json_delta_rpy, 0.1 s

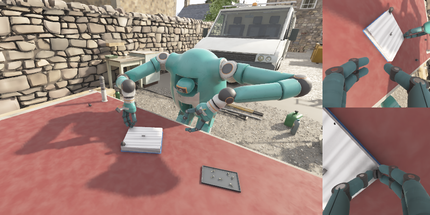R 507 -148 814, 1 -1 -100, -9 -100 1, 10, tips 0 -13 146, 12 13 147, -12 14 147. L 420 172 895, 25 -63 -74, -25 -78 58, 29, tips 0 23 145, 12 -22 146, -12 -23 147. Base. Camera 1048 486 1312, -72 -55 -43, -61 79 2

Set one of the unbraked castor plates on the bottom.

{"right": {"position": {"x": -0.1, "y": -0.1, "z": -0.9}, "grip": 0.00}}
